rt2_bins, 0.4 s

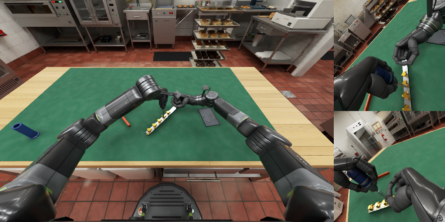R 551 -31 118, -48 82 -31, 86 51 0, 0, tips 18 43 107, 19 51 108, 7 44 67, -10 41 60, -21 40 55. L 527 21 154, 4 -1 -100, -96 26 -4, 21, tips 20 -29 124, 24 -65 125, 6 -65 125, -10 -44 56, -21 -42 51. Base. Head 0 46. Camera 104 -1 592, 65 0 -76, 0 -100 0

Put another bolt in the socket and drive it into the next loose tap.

0 128 128 128 128 128 128 255 128 128 128 128 128 128 128 128 128 128 128 128 128 128 128 128 128 127 128 128 128 238 128 128 128 128 128 128 128 128 128 128 128 128 128 128 128 128 128 128 128 128
